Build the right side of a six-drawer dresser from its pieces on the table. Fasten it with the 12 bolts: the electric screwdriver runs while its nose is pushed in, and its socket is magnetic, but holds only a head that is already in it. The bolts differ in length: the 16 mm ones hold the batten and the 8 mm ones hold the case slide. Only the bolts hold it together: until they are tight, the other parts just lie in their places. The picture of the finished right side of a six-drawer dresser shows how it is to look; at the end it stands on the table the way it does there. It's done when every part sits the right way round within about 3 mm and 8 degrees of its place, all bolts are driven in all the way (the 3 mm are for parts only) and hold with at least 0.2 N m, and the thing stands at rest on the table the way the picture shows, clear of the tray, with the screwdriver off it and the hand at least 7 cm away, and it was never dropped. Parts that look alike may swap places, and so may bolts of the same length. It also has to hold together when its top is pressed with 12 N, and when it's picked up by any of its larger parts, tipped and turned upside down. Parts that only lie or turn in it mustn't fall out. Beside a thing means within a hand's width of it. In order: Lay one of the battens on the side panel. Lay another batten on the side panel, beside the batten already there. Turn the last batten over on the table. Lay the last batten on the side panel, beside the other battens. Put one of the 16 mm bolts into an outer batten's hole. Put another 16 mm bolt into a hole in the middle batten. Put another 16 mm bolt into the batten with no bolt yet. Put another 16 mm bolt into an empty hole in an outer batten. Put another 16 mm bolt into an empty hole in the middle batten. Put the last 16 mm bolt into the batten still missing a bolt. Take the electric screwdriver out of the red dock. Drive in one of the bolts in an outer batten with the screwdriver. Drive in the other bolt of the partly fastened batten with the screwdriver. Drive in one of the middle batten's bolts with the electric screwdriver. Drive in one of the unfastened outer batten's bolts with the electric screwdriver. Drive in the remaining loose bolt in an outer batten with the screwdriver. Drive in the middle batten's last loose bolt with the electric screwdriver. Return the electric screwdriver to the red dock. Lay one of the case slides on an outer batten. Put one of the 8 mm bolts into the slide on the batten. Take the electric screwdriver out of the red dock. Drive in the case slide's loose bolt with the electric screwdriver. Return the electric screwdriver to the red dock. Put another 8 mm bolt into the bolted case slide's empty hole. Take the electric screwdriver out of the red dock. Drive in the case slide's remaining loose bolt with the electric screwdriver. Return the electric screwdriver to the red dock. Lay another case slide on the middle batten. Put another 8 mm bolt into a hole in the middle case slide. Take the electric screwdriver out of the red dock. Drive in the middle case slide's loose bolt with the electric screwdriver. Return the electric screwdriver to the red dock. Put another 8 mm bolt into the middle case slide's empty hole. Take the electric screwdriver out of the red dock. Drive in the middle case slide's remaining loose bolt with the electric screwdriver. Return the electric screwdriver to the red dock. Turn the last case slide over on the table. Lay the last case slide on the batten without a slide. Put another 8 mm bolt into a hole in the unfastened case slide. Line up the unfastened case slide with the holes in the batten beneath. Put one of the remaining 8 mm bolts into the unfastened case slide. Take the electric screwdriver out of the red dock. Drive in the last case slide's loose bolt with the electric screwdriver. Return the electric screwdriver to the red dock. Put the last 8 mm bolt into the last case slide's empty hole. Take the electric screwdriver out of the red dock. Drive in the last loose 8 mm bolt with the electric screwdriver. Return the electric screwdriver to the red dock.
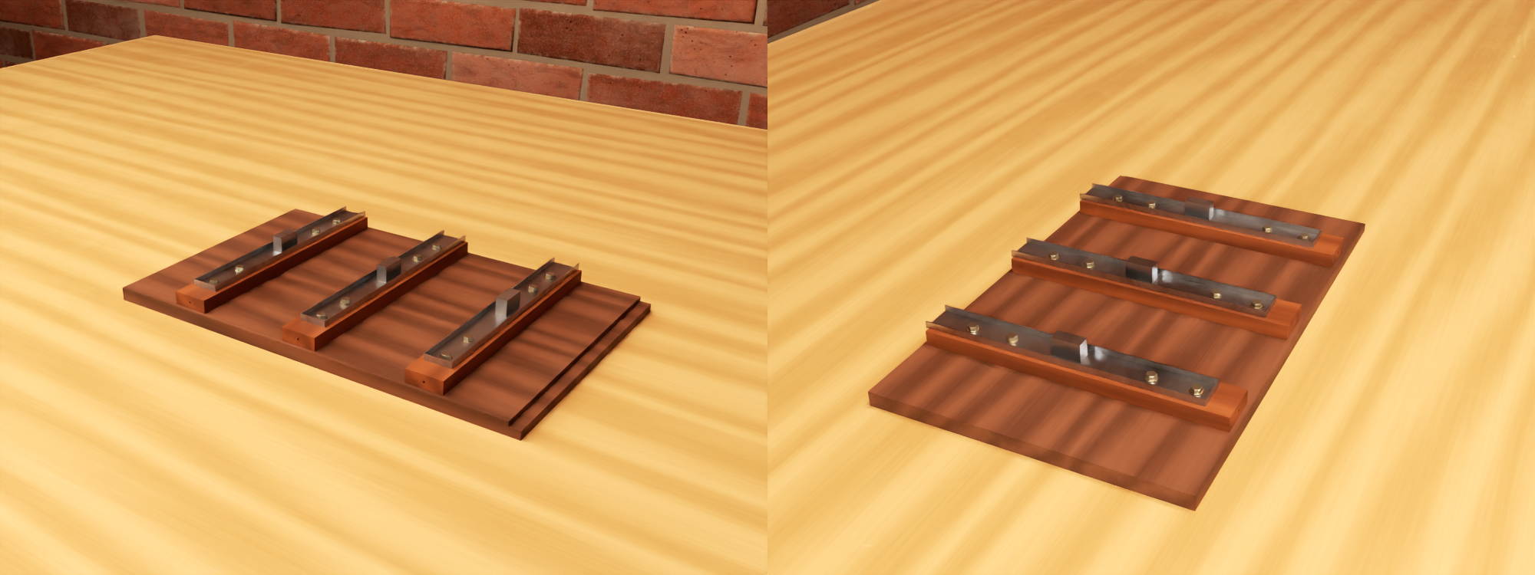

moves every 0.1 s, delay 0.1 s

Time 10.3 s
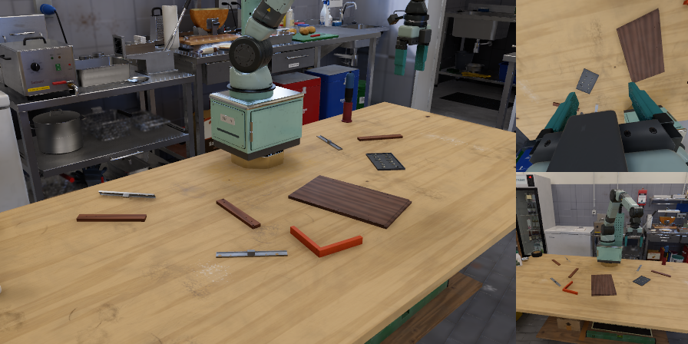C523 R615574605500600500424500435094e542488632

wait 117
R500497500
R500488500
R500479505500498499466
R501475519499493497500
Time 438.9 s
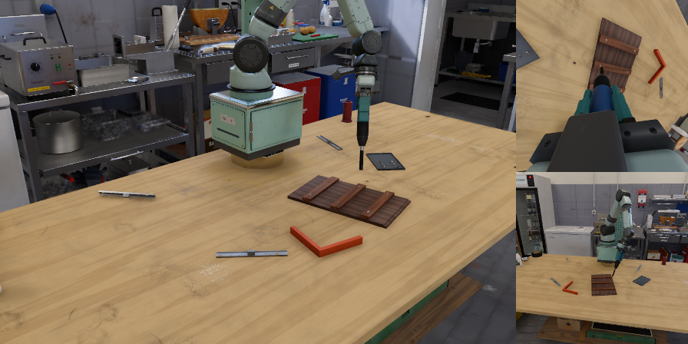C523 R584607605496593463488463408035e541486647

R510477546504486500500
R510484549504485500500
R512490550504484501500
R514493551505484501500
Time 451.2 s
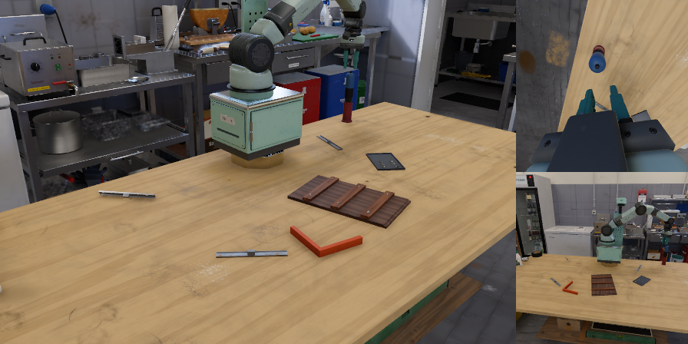C523 R600601752500600499597500475030e558510690

R487503449500486500500
R485506451500486501500
R484508453500486501500
R483511455500485500500
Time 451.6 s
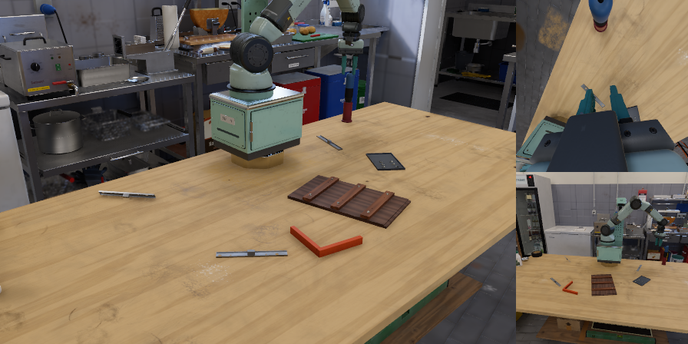C523 R594603731500600500600500497030e555499675

R482514455500485500500
R479518458500486500500
R479522460500487500500
R479528462500487500500
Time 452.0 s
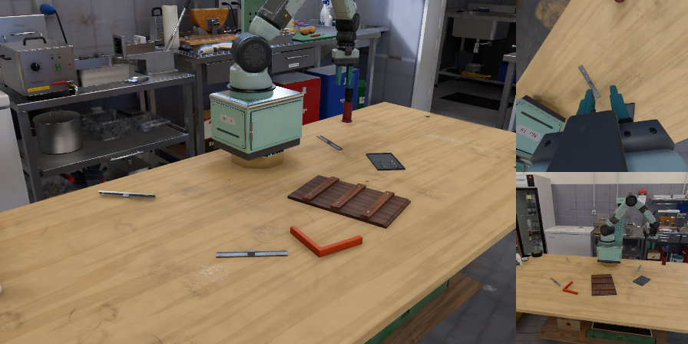C523 R585611712500600500598500518030e552494665

R482532466500489500500
R483538471500490500500
R485543478500492500500
R486545484500494500500
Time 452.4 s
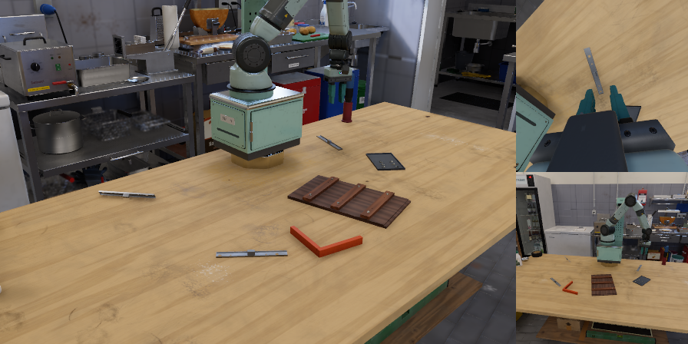C523 R577628699500600501594500533030e556498665

R489543489500496500500
R494538492499497500500
R497532494
R499523498
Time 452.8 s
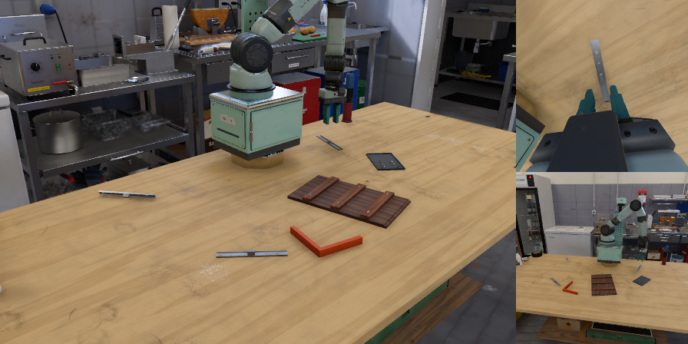C523 R574643696500600500593500538030e562505674

R499517501
R500513501
R501511500
R501506500
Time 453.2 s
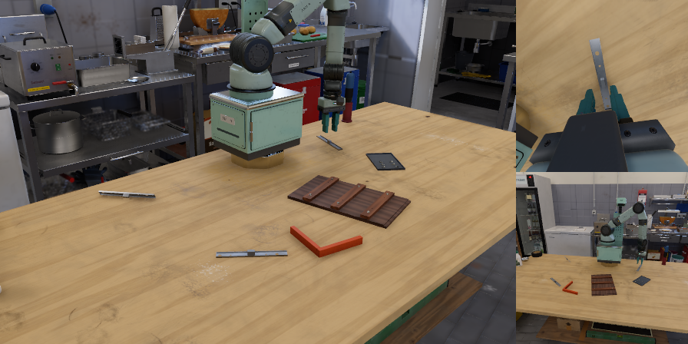C523 R574651696500600500593500538030e564512682

R500502500
hold
hold
hold
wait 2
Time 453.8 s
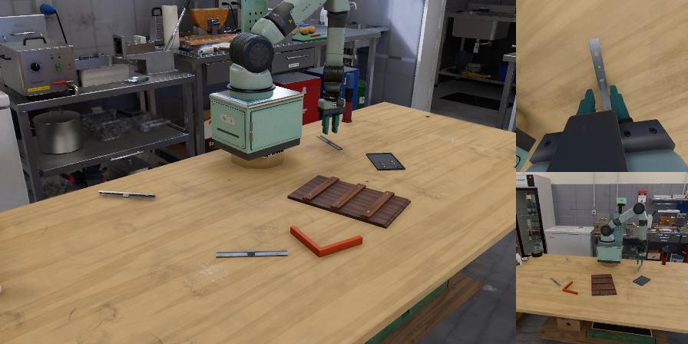C523 R574651696500600500593500538030e564513683

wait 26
R500501500
R501507500
R501514500
R501516500
R500515501
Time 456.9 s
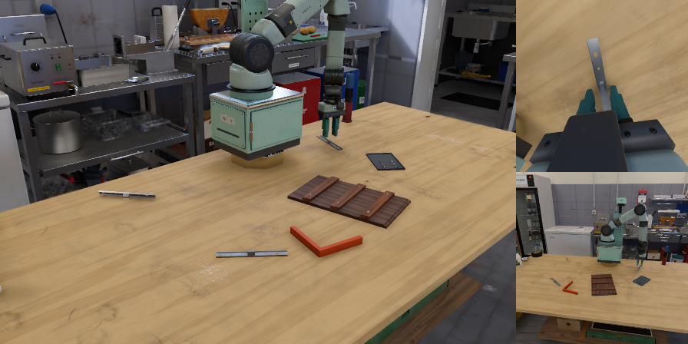C523 R574656696500600500593500538030e565517687

R500512500
R500508500
R501505500
hold
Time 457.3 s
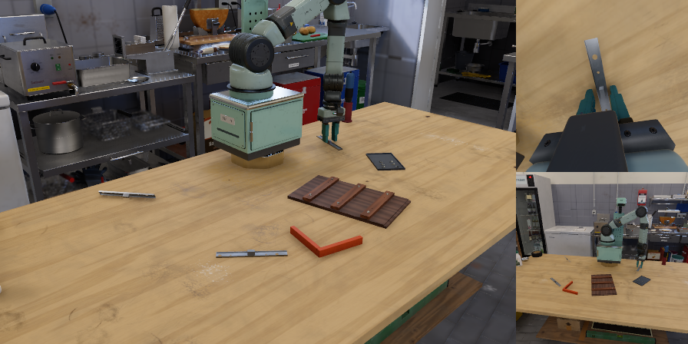C523 R574660696500600500593500538030e566520690

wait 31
R500500500500500500470
hold
hold
hold
